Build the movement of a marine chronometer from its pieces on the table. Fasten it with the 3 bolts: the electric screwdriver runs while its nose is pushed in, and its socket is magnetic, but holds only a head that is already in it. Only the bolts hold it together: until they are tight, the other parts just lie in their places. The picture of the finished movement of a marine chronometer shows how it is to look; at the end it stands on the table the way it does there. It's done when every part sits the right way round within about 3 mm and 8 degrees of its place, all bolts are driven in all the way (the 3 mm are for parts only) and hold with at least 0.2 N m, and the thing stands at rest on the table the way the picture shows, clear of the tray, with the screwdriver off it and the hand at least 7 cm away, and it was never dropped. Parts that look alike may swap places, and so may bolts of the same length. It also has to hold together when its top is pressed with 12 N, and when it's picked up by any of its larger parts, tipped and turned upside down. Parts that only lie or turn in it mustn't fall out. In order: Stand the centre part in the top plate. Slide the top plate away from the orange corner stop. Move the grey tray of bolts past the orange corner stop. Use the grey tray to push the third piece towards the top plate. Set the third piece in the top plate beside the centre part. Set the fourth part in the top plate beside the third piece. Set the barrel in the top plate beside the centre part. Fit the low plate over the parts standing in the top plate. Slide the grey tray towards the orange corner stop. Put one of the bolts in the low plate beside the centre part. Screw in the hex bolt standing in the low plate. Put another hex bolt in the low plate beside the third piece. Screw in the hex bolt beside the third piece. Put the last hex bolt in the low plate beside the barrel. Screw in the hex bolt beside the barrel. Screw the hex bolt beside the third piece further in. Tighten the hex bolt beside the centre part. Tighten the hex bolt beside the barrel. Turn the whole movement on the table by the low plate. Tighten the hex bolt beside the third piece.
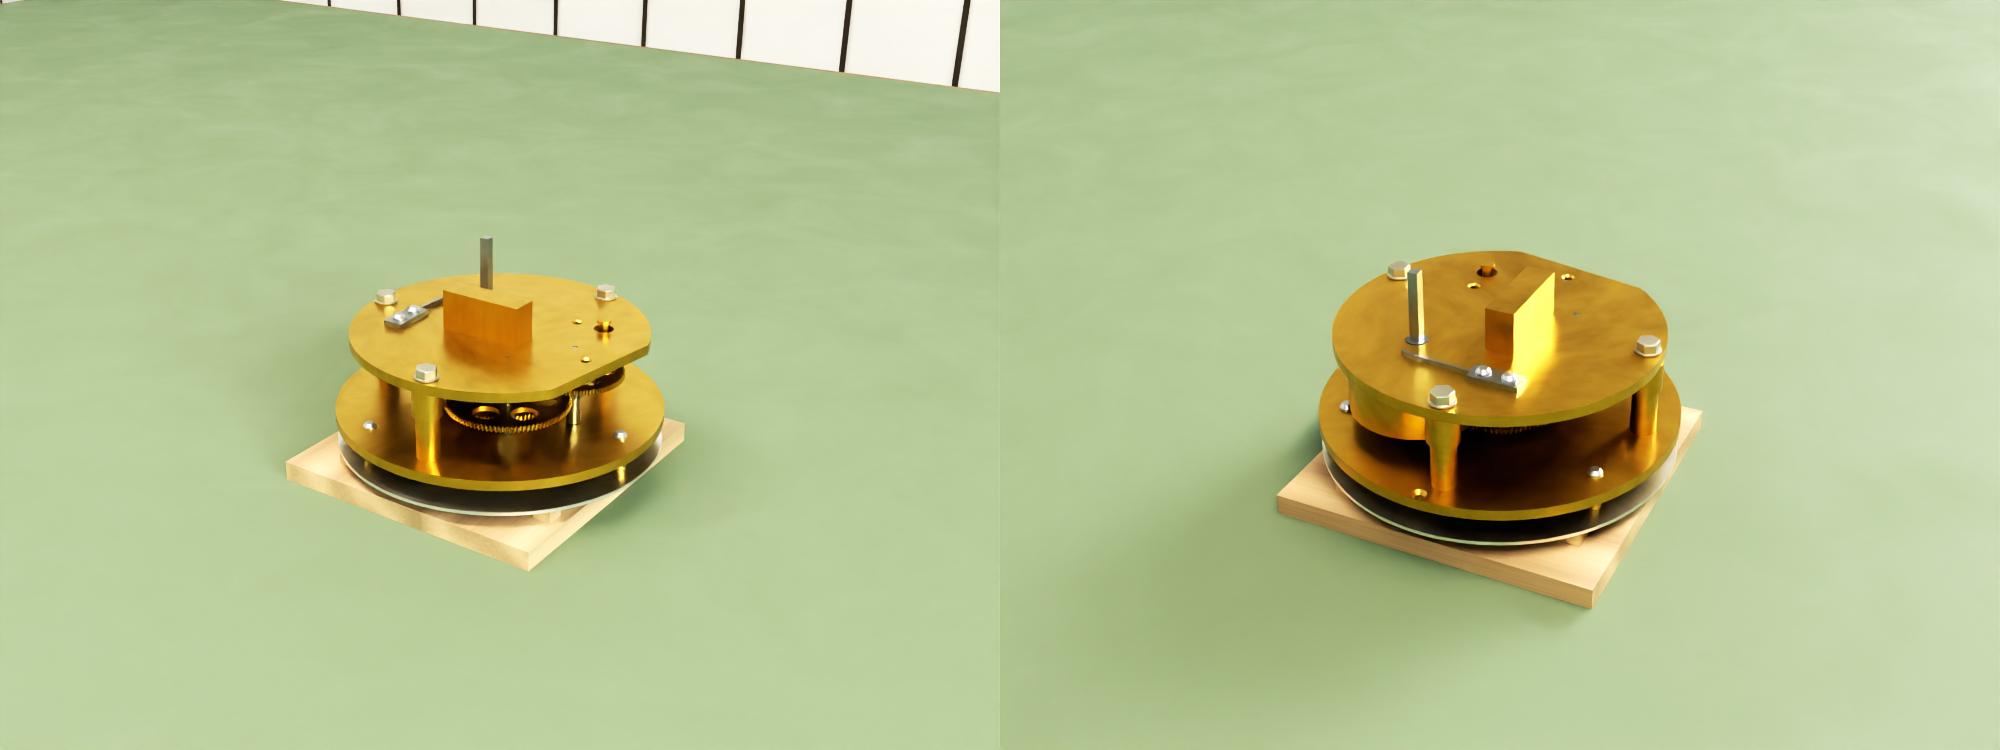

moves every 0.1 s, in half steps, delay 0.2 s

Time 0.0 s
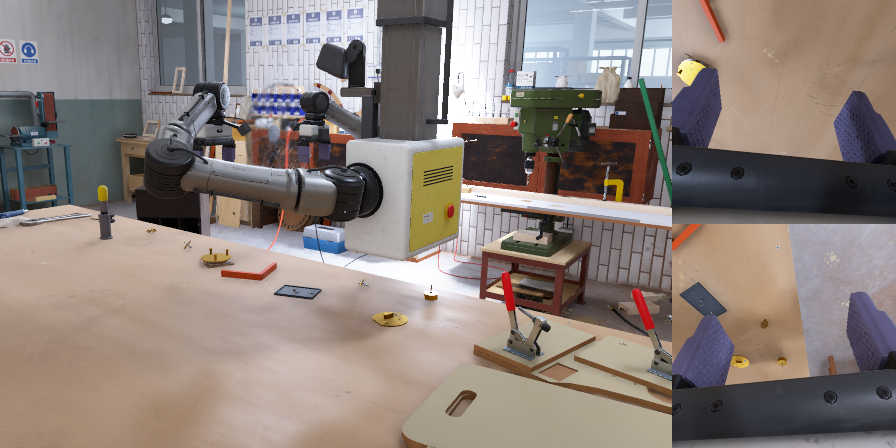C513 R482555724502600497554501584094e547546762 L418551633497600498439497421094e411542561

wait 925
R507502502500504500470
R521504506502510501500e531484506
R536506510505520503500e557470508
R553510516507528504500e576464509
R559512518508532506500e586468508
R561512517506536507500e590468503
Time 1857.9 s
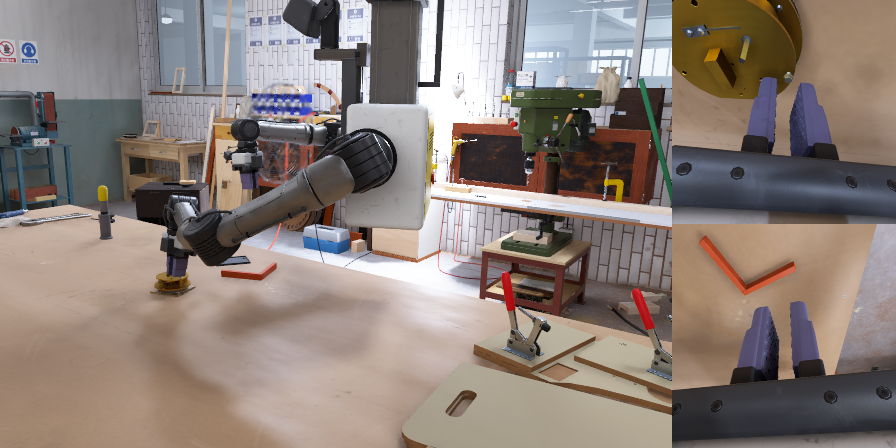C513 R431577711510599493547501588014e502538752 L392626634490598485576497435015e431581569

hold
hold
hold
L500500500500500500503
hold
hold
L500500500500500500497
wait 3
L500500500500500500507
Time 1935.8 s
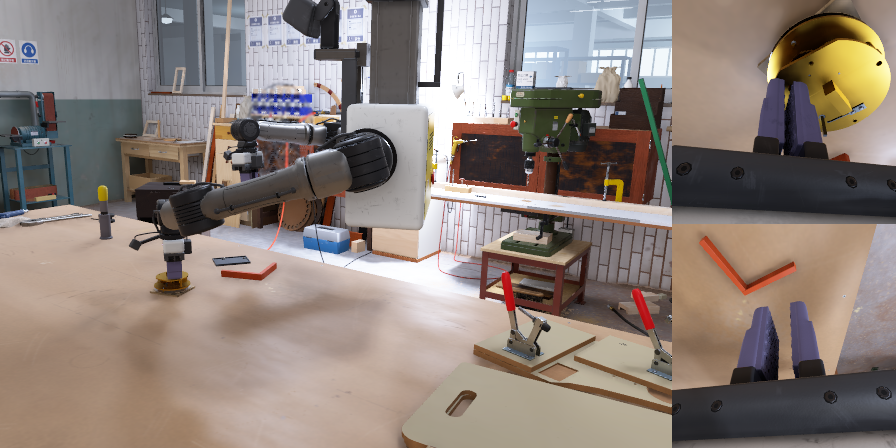C513 R431577711510599493547501588014e502538752 L391628641500600503472497596005e424565566

hold
L502498499
L502496499
L500494500500500500507
hold
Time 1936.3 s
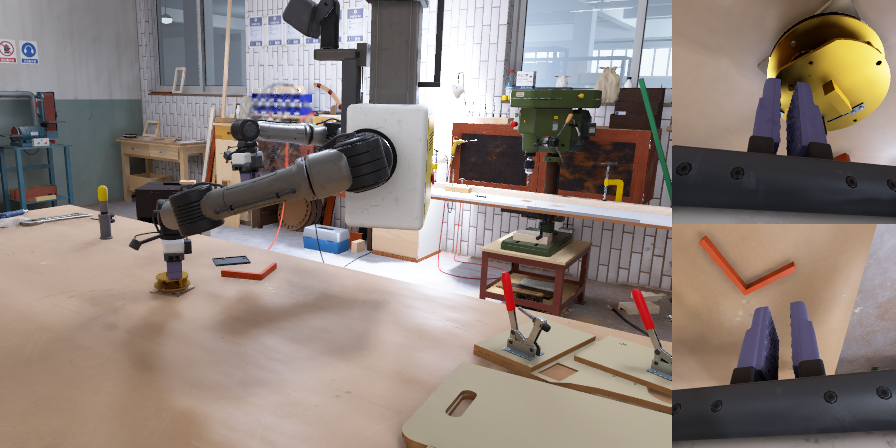C513 R431577711510599493547501588014e502538752 L392628641500600503472497596010e424565566

hold
hold
hold
hold
hold
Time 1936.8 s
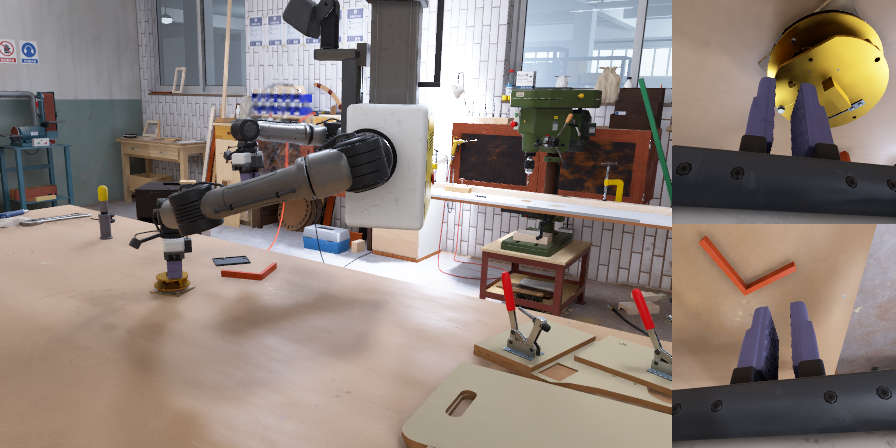C513 R431577711510599493547501588014e502538752 L392627641500600503472497596017e424565566

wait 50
L500500500500496500497
L501502497500478500500
L502502495500456500500
L504502492500430500497
L505500490500408500500
L509500490500398500500e499508485
L512500492498396501500
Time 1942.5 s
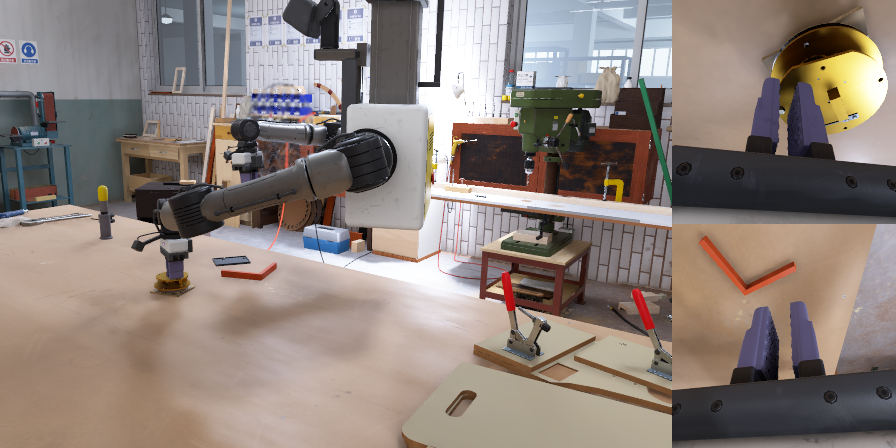C513 R431577711510599493547501588014e502538752 L391628641499600503444497583011e424566565

L511500496500398500500
L512500498500396500500
L513500500500396500503
L513500502500396500500
L512500504500396500500e504514501
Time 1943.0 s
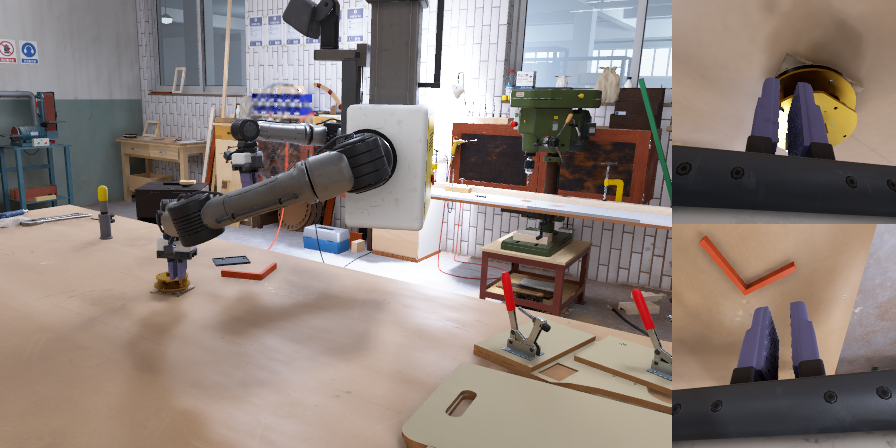C513 R431577711510599493547501588014e502539752 L392628638496600501400496504011e425570561

L512500509500396500500
L510500511500396500497
L508500512502396499500
L507500513502396499500e508514512
L505500513500396500500
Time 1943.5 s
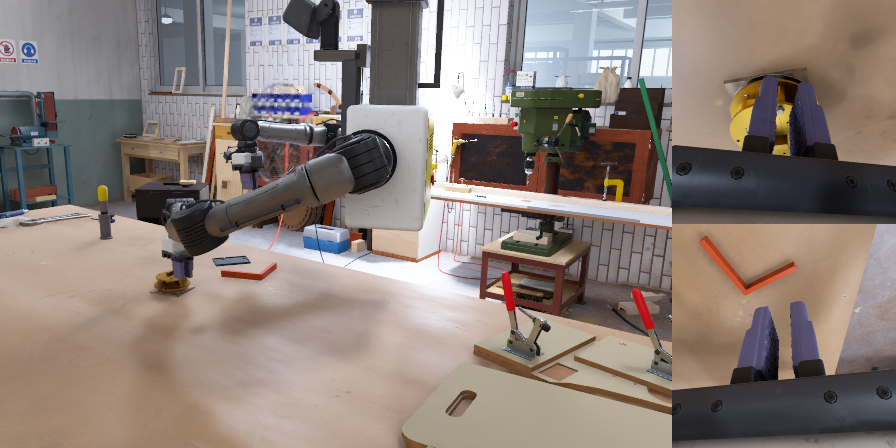C513 R431577711510599493547501588014e502539752 L394627637496600498432496427014e426575562

L500498513500398500500
L498500513500398500500
L496500512500396500500
L493500511500396500500e509512518
L491500510500396500503
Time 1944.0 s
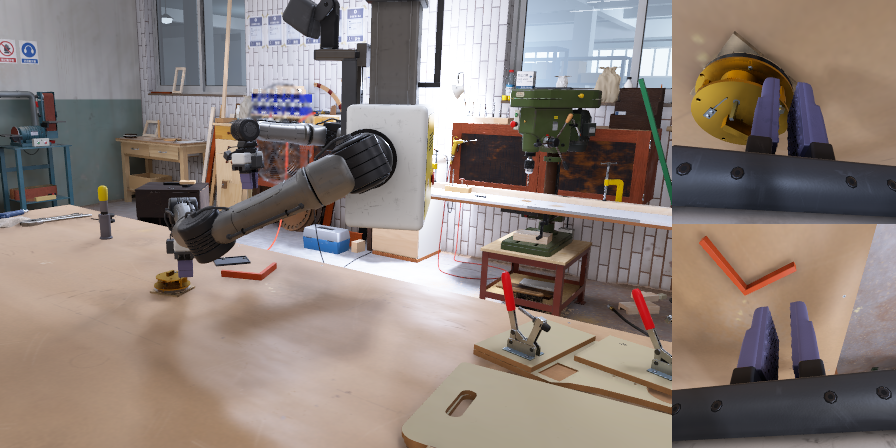C513 R431577711510599493547501588014e502539752 L396627639499600497529497404011e429579566

L488500508500400500500
L491502505500418500500
L494502502500440500500
L496502499500468500497
L497504499
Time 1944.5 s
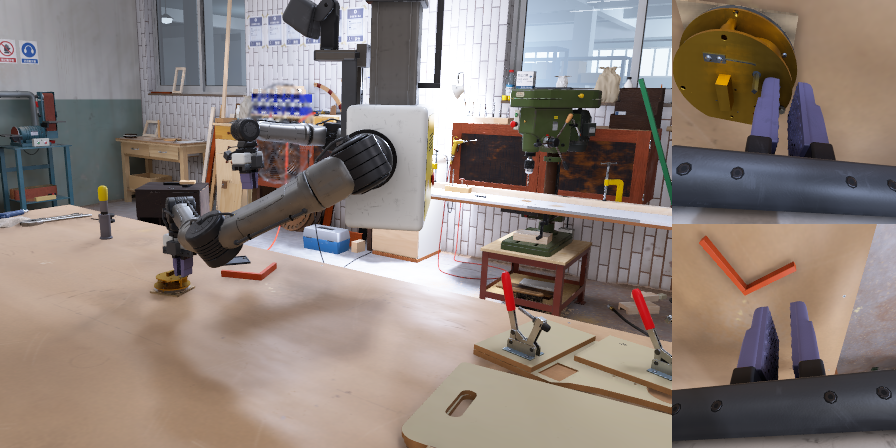C513 R431577711510599493547501588014e502539752 L396627641502600498593497463014e432583571

L497506499
L497506499
hold
L500500500500500500497
L500500500
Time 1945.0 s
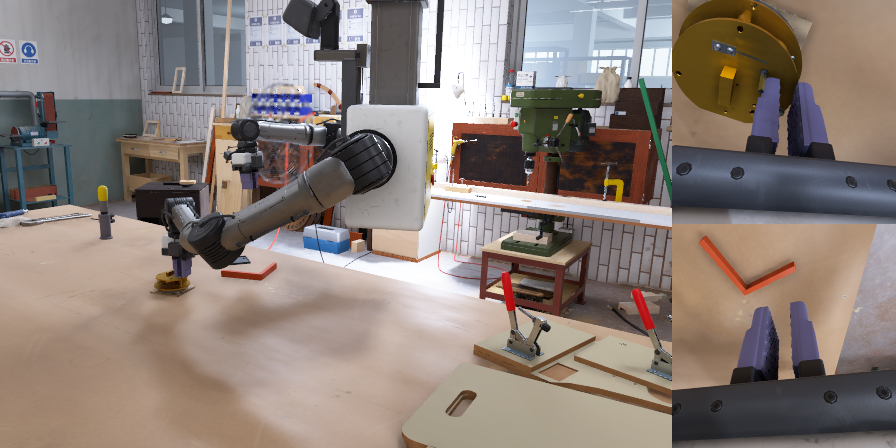C513 R431577711510599493547501588014e502539752 L396628641503600498597497476011e433584571

L500500500500500500497
hold
L500500500498504501500
L504500499500522500500
L506500498500544500500e492490488
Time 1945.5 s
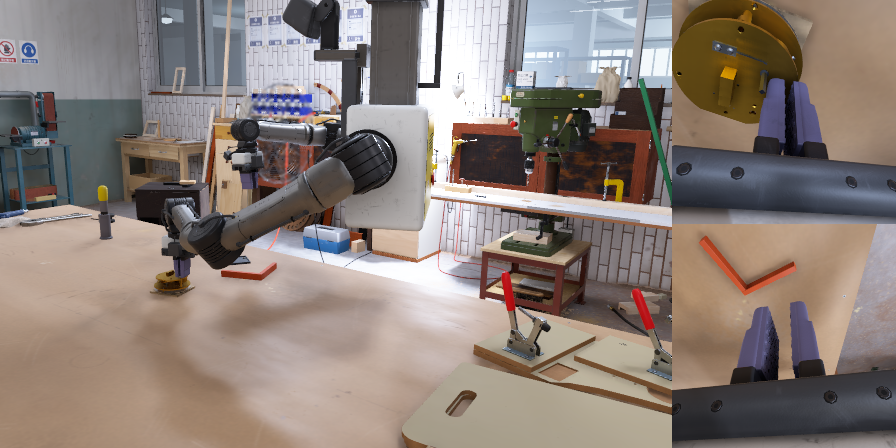C513 R431577711510599493547501588014e502539752 L396628641503600498597497476005e433584571

L509500495500570500507
L510500492500592500500
L509500490500602500500
L509500488500602500500e487482481
L506500487500602500500
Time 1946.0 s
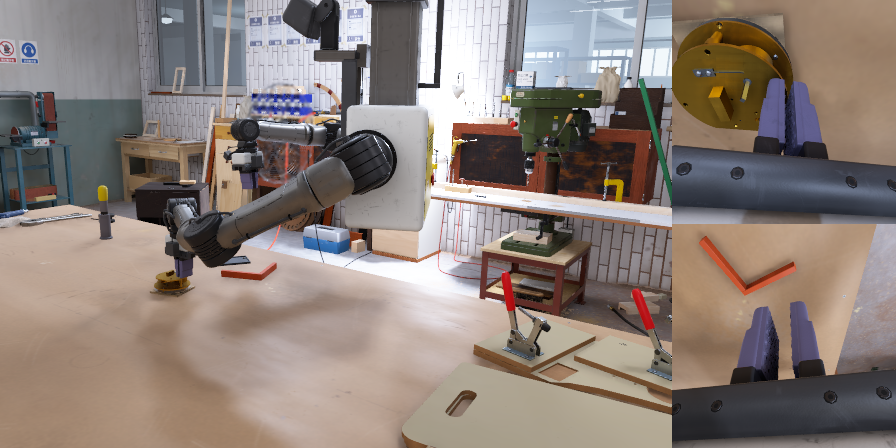C513 R431577711510599493547501588014e502539752 L396628640501600497574497433005e431582569

L504502486500602500500
L502500487498604501500
L499500485498604501500
L497500486498602501500e487476488
L493500487500602500500
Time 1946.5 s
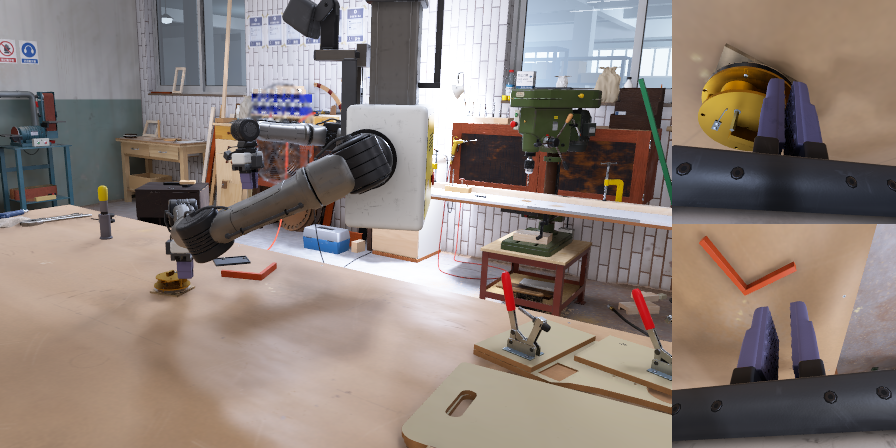C513 R431577711510599493547501588014e502539752 L395628638498600498489497401005e428578564

L492500488500604500500
L490500491500604500500
L489500493498604501500
L487500494498604501500
L487500498498604501500e491478505
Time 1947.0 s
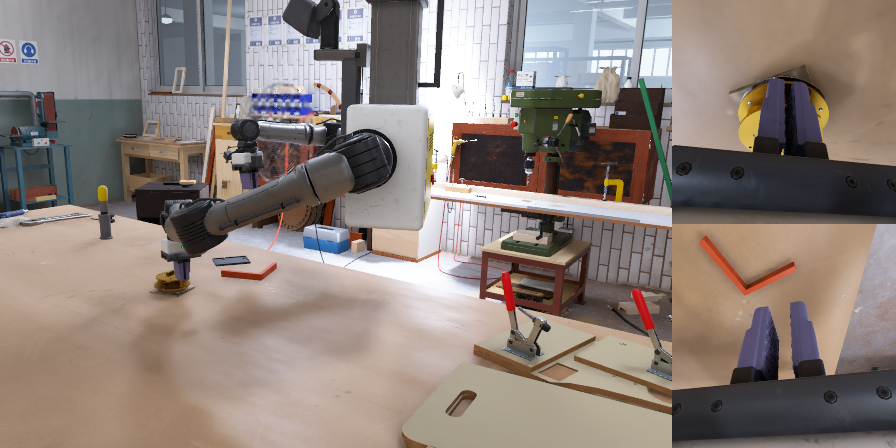C513 R431577711510599493547501588014e502539752 L393628637497600500418497443005e426573561

L487500500500604500500
L488500502500604500500
L489500506500604500500
L490500508500604500500
L491500510501600502500e499484515
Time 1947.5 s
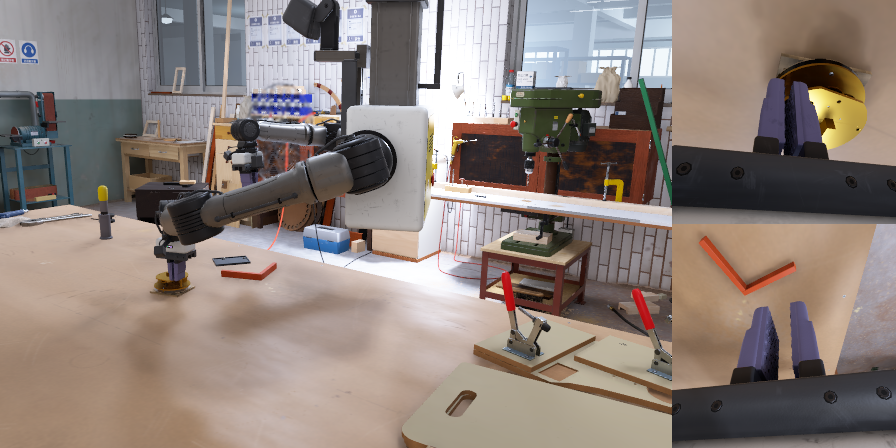C513 R431577711510599493547501588014e502539752 L391628639498600502406497534005e424568562

L494500508501582502500
L496500508500560500514
L499500503500532500505
hold
L500500500
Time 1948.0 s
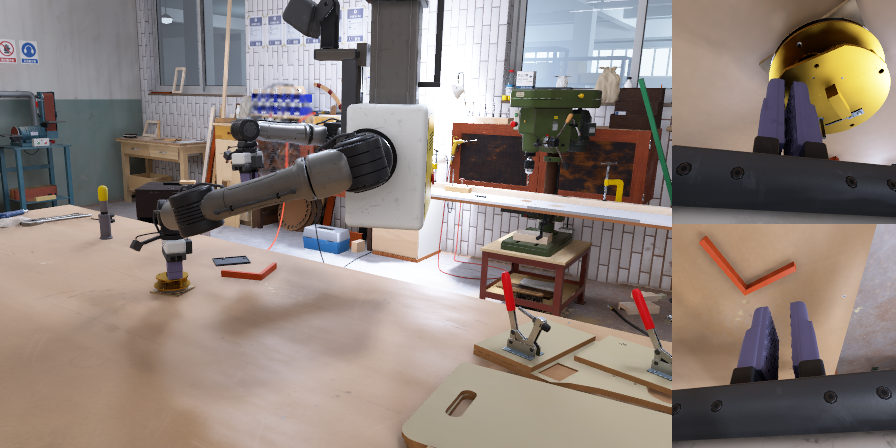C513 R431577711510599493547501588014e502538752 L391628641500600503468497595005e424566566

L501500502500500500497
hold
hold
L500498500
L499494498500500500507
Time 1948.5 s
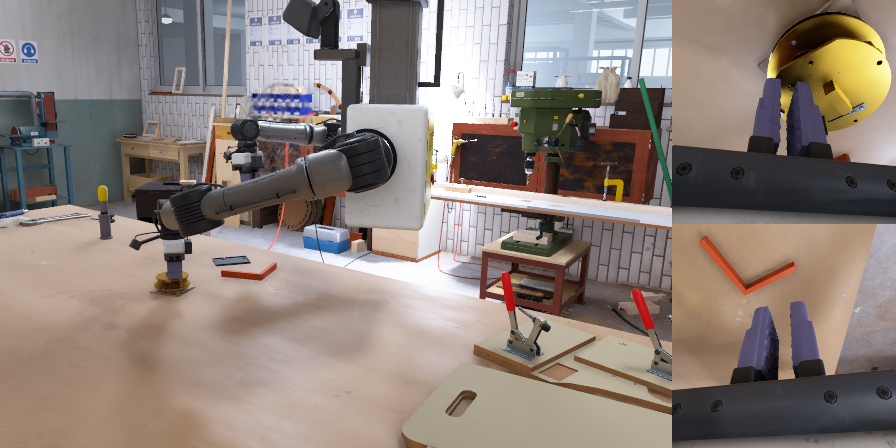C513 R431577711510599493547501588014e502538752 L392628641500600503472497596010e424566566

hold
hold
hold
hold
hold
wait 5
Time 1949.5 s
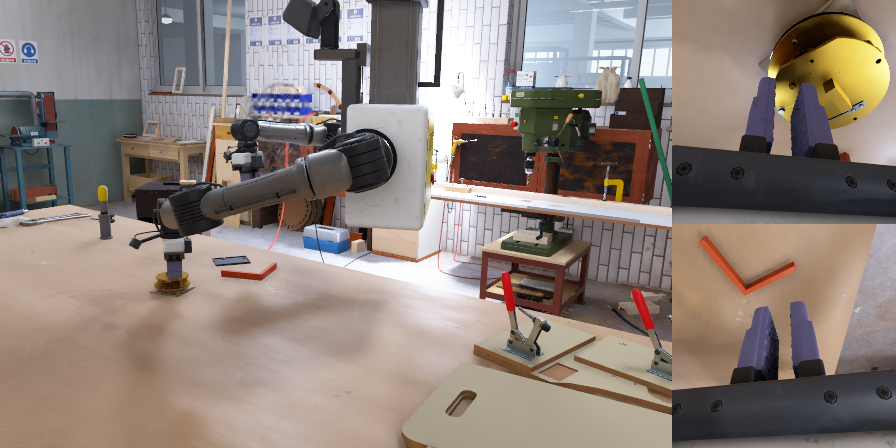C513 R431577711510599493547501588014e502538752 L392628641500600503472497596017e424565566

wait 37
L500500500500500500497
L500500500500486500500
L501500497500464500500
L504500492502436499500
L507500489502412499497e498506484
L509498490500396500500
L511498494500392500500
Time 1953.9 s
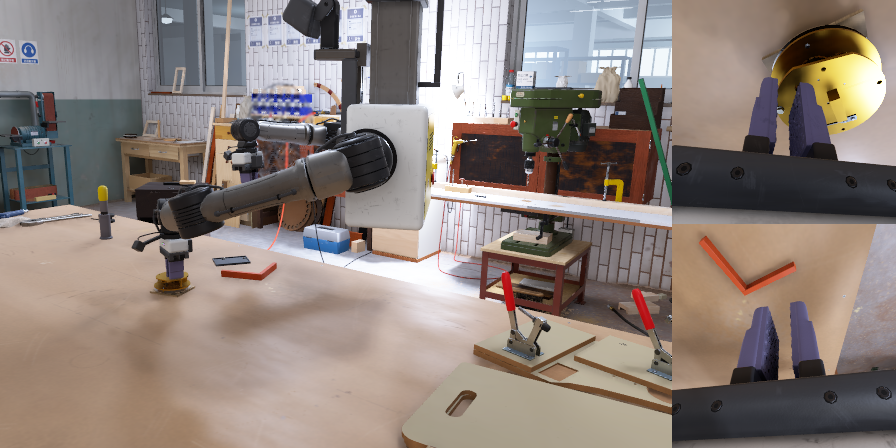C513 R431577711510599493547501588014e502538752 L391628641499600504442497581011e424566565

L512500498500390500500
L514502497500390500500e504514492
L513500500500390500500
L513500502500390500503
L512500504499390498500
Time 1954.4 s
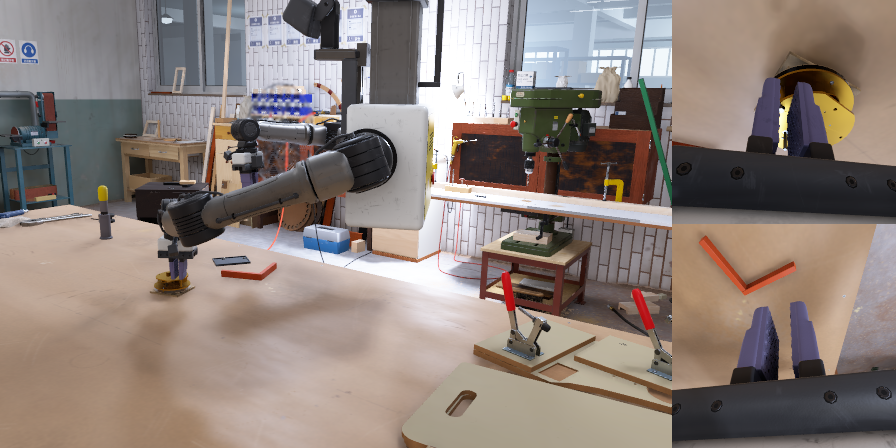C513 R431577711510599493547501588014e502538752 L392627638496600501400496495011e425569561

L512500509500392500500e506516504
L510500509500392500500
L508500512500390500503
L507500513500390500497
L505500513500392500500e510514516
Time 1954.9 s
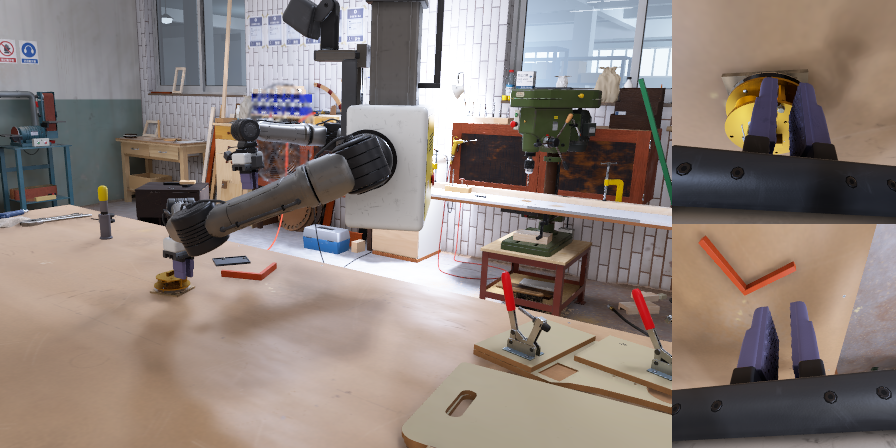C513 R431577711510599493547501588014e502539752 L394627637497600498450496413014e426574562

L500500511500404500500
L497500510500426500497
L500502506500454500500
L501502502
L500506500
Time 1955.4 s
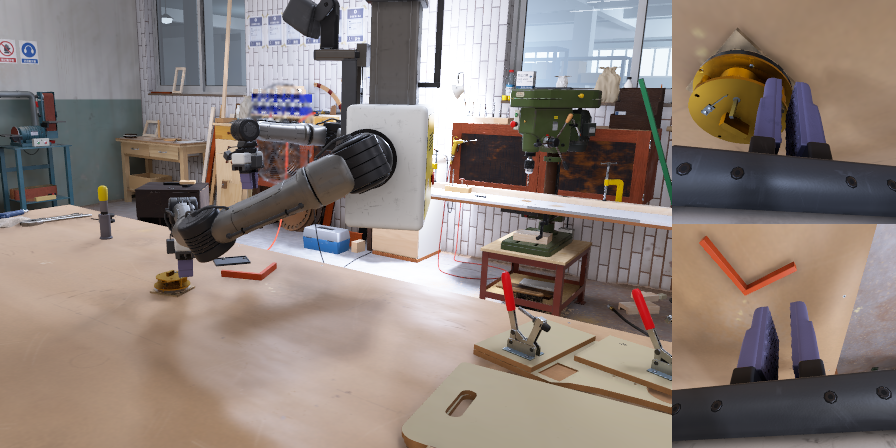C513 R431577711510599493547501588014e502539752 L396627639499600496531496405009e429578566

L497506499
hold
L500502500500500500497
hold
hold
hold
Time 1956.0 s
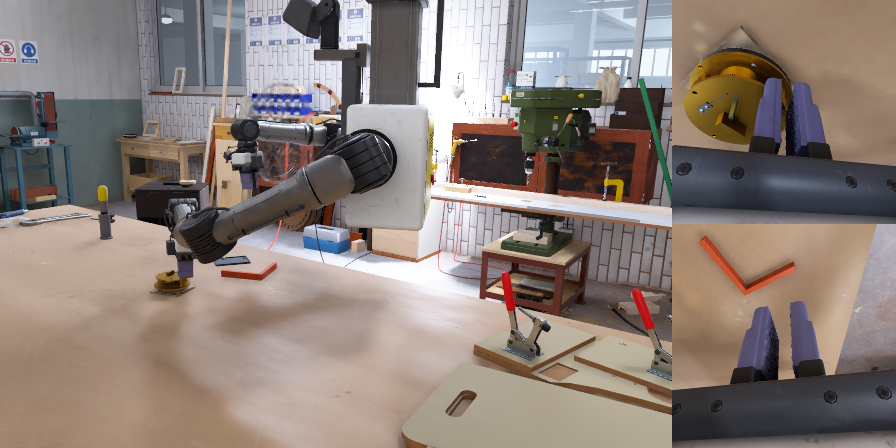C513 R431577711510599493547501588014e502539752 L396628639499600496534497406009e430579566

hold
L501500497500514500500
L501500496500536500500
L501500491500566500507
L500500487500592500500e488482483
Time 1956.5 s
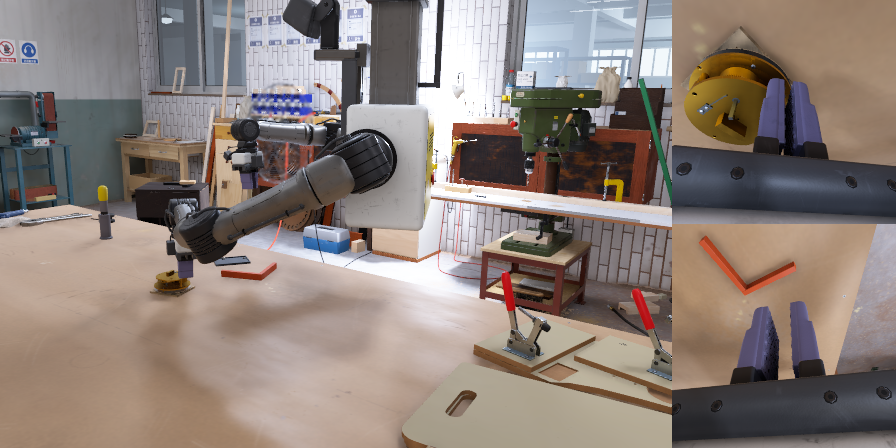C513 R431577711510599493547501588014e502539752 L396628639499600496534497406005e429579566

L500500487500604500500
L497500486500610500500
L493500487500610500500
L492500490500610500500e488476491
L488500491500612500500
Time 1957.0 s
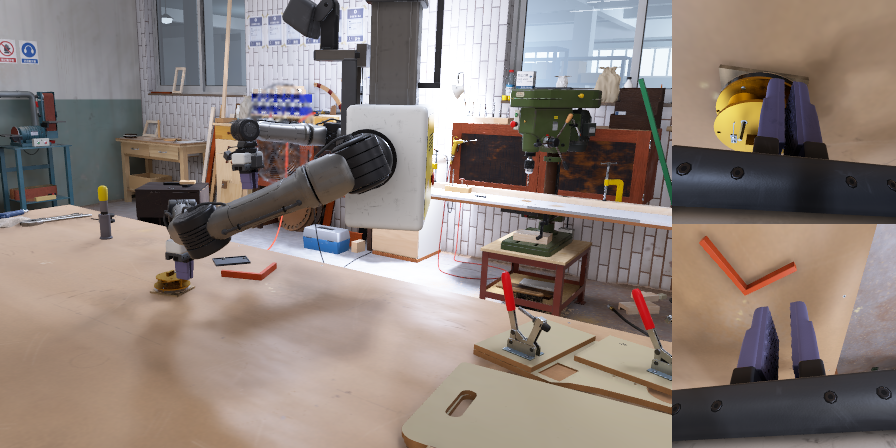C513 R431577711510599493547501588014e502539752 L394628637497600498452497412005e427575562

L487500494500612500500
L486500496500610500500
L485500499498610501500
L486500503500612500500e493480511
L487500505501610502500
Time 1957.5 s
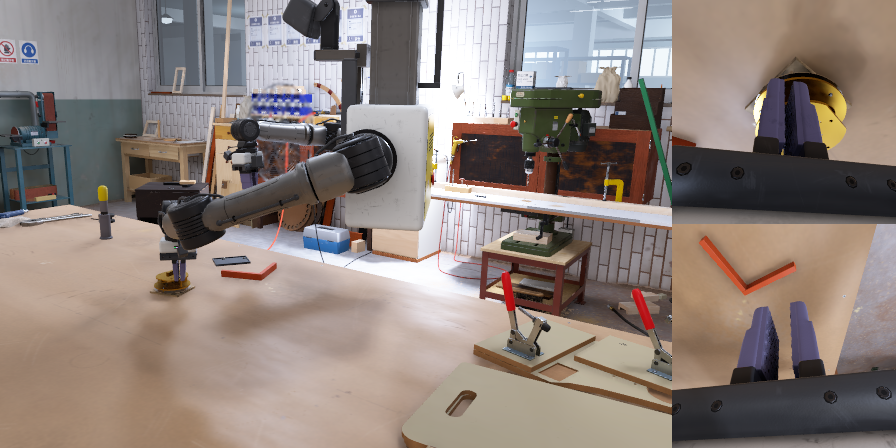C513 R431577711510599493547501588014e502539752 L392628638497600501401497485005e425570561

L487500507501612502500
L488500508500610500500
L493500509500596500500
L494500508501574502514
L498500505501548502505e499490509
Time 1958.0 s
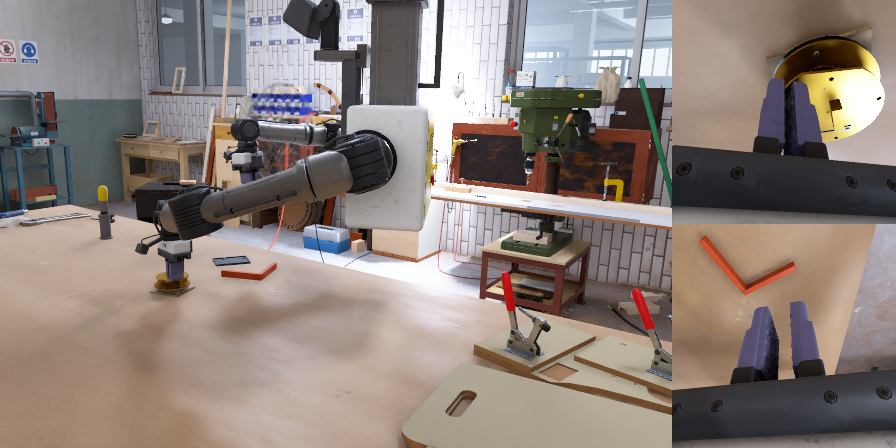C513 R431577711510599493547501588014e502539752 L391628641500600503443497582005e424567565

hold
L500500500500504500500
L500502500500500500497
hold
hold
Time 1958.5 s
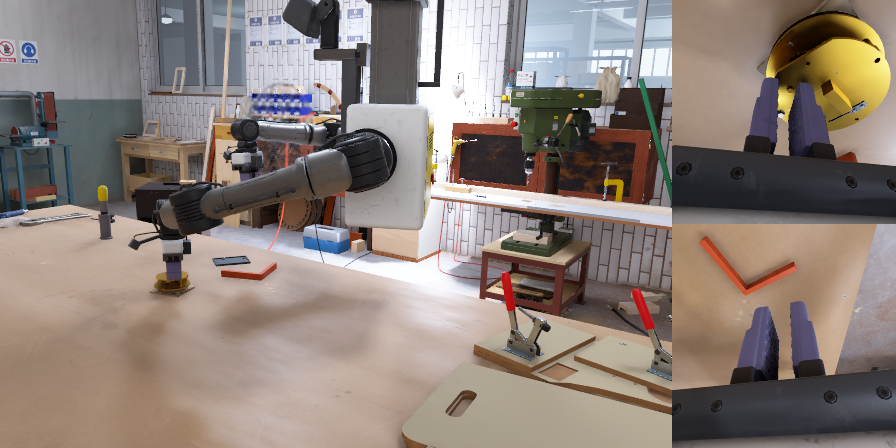C513 R431577711510599493547501588014e502538752 L391628641500600503477497597013e424565566

L501496502500500500497
L501494502
L500494500
hold
L500498500500500500508
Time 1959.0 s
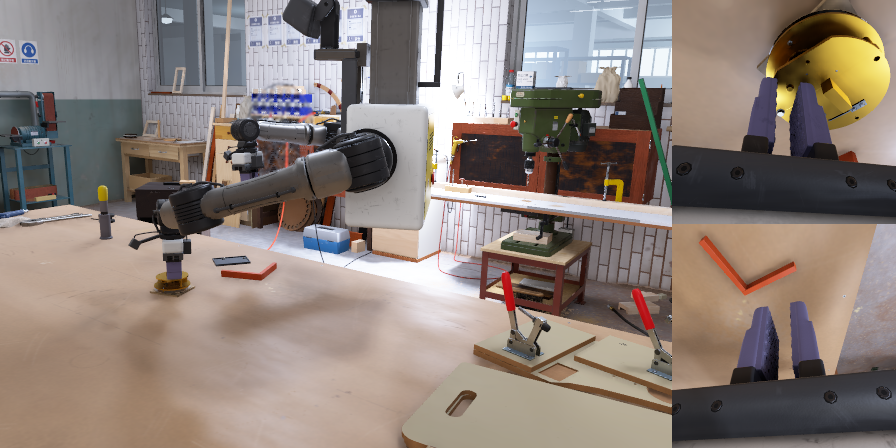C513 R431577711510599493547501588014e502538752 L391628641500600503478497597015e424565566

L500500500
hold
hold
hold
hold
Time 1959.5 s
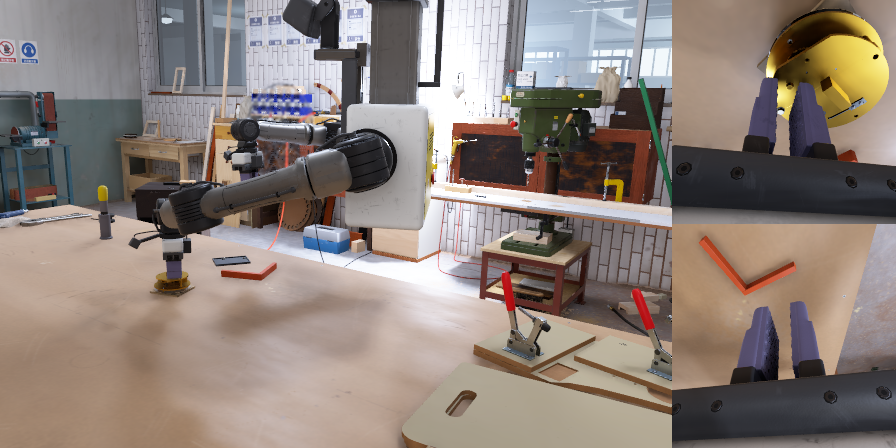C513 R431577711510599493547501588014e502538752 L391628641500600503478497597014e424565566

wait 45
L500500500500490500497
L501500497500470500500
L504500492500444500500
L505500490500418500497
L506500487500400500500e499508485
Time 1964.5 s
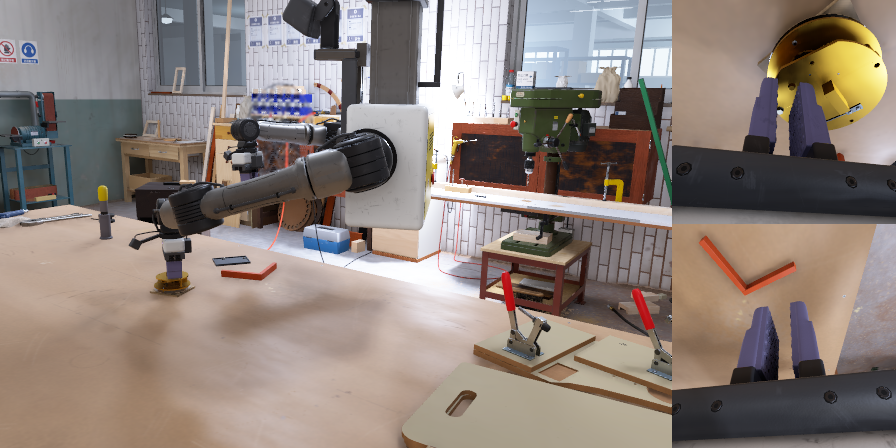C513 R431577711510599493547501588014e502538752 L391627641500600503468497595014e424565566

L509500490500394500500
L513502493500394500500
L514502497499396498500
L514500497499394498500e502512493
L513498502500394500503
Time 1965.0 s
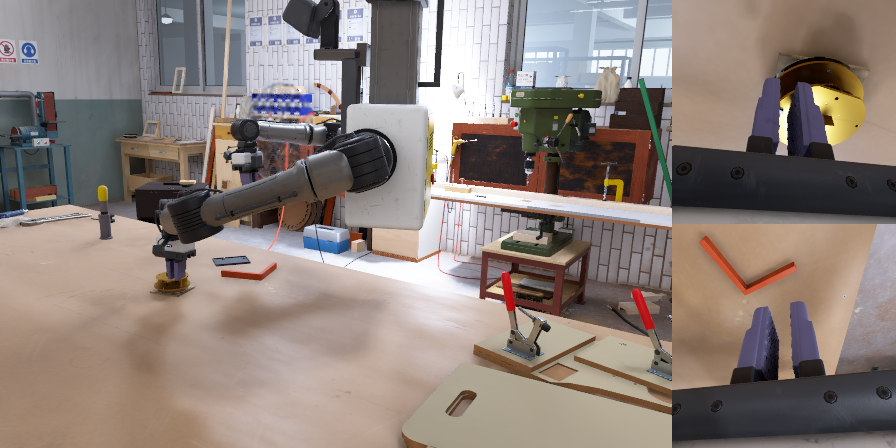C513 R431577711510599493547502588014e502538752 L391628639497600502404496528011e424568562

L514498504500394500500
L513500506500394500500
L512502509500394500500e508516506
L508502510500396500497
L507500513500394500500
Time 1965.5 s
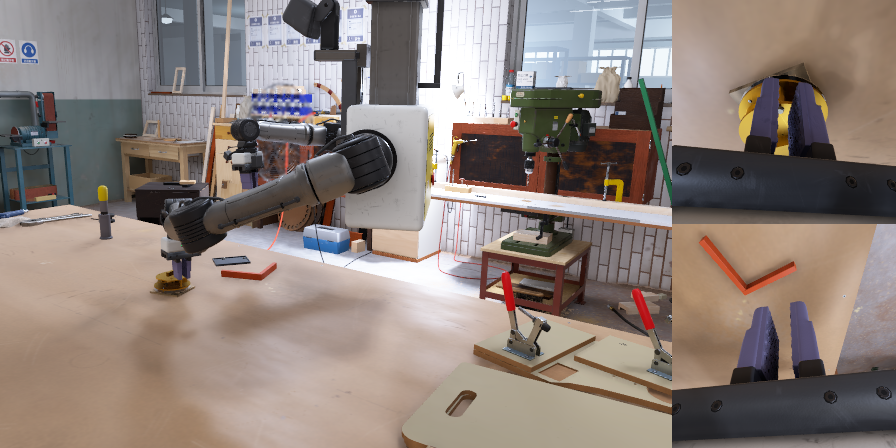C513 R431577711510599493547501588014e502539752 L393627637496600499417497444012e425573561

L505500513500394500500
L503500514500394500500e508514516
L498500513500394500500
L496500514500394500500
L495500515500396500500
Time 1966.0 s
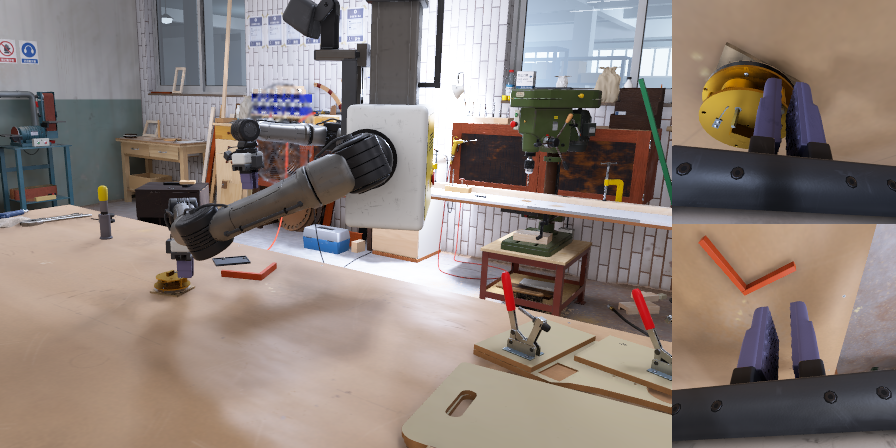C513 R431577711510599493547501588014e502539752 L396628638498600497499497400009e428577564

L491500512500396500500e509512520
L491500510501394502500
L489500506500404500500
L491500505500424500500
L494500502500450500500
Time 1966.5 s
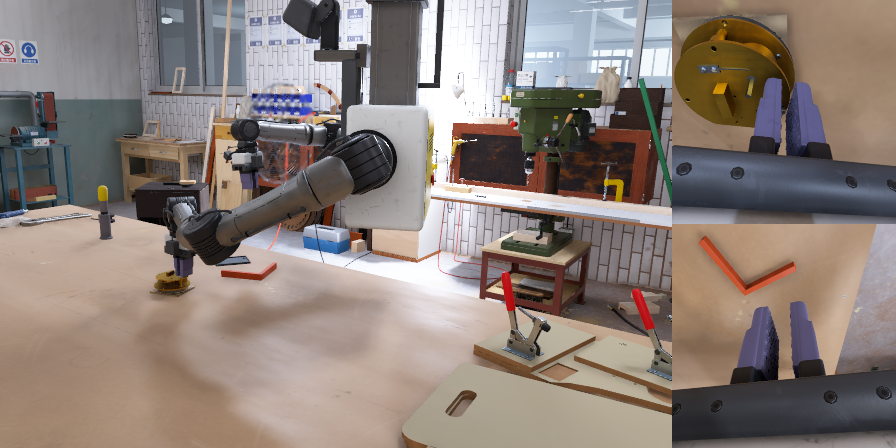C513 R431577711510599493547501588014e502539752 L396627640501600497582497443009e431581569

L497502499
L499504496
L499506496
hold
L500502500500500500500
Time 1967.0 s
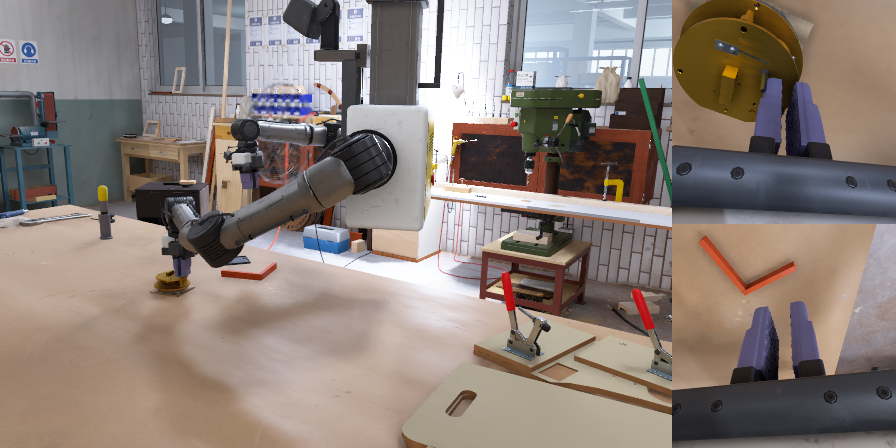C513 R431577711510599493547501588014e502539752 L396628641503600498598497479009e432583571

L501500502500498500497
hold
hold
hold
hold
